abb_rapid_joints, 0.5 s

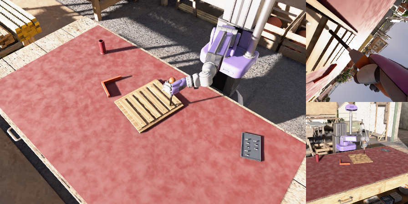R joints -16 99 57 -71 -67 -22, 682 -34 160, 9 -99 -12, 97 12 -23, 0, tips 36 65 102, 19 31 74, 5 29 74, -8 26 69, -20 27 69. Torso joints 400. Base. Camera 1391 502 1092, -48 -41 -77, -64 77 0
MoveAbsJ [-16.1,99.1,56.8,-70.9,-67.3,-22.5], vmax, fine, tool0;
g_MoveTo 0.0;
Set_thumb [36.2,65.3,102.0];
Set_index [19.0,31.5,73.5];
Set_middle [5.5,28.6,73.9];
Set_ring [-8.1,25.7,69.2];
Set_little [-20.5,27.0,69.4];
Set_torso [400.0];
Set_base [0.0,0.0,0.0];

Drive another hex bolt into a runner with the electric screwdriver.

MoveAbsJ [-16.2,98.8,57.1,-71.2,-67.3,-22.4], vmax, fine, tool0;
Set_thumb [34.2,70.7,98.8];
Set_index [20.9,30.5,60.5];
Set_middle [5.5,28.3,71.9];
Set_ring [-9.1,28.7,52.2];
Set_little [-18.3,27.1,52.5];
Set_base [0.1,0.1,0.0];
